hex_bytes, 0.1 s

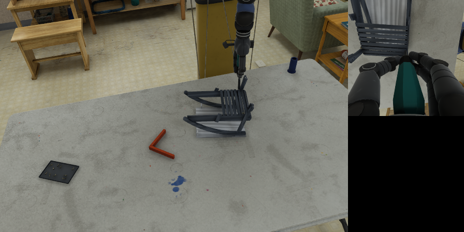R 253 800 1195, 0 100 0, 4 0 100, 18, tips 0 -24 176, 15 16 177, -15 17 177. Base. Camera 1038, -5 66 75, 100 7 0

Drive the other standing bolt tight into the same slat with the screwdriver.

8077FA7F380180C800FB3800800800800800800800800800800800800
